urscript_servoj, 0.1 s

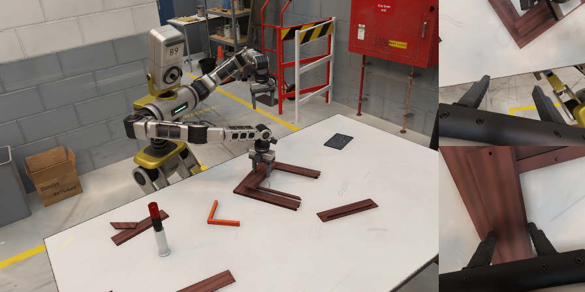R joints 89 -11 -109 49 -77 79 -36, 489 75 38, -5 -4 -100, 100 6 -6, 57. L joints 135 56 -116 105 -63 96 -1, 399 271 282, 0 0 -100, -71 -71 0, 76. Torso joints 332. Base. Camera 1241 -1120 982, -56 68 -49, 80 58 -11
servoj([1.5549, -0.1995, -1.9026, 0.8469, -1.3354, 1.3792, -0.6199]) # right
rq_move(122) # right
servoj([2.3604, 0.9787, -2.0203, 1.8283, -1.1079, 1.6837, -0.0099]) # left
rq_move(79) # left
set_torso([0.332])
set_base([0.000, 0.000, 0.0000])

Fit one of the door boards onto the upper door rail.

servoj([1.5472, -0.2015, -1.9062, 0.8428, -1.3394, 1.3730, -0.6209]) # right
rq_move(145) # right
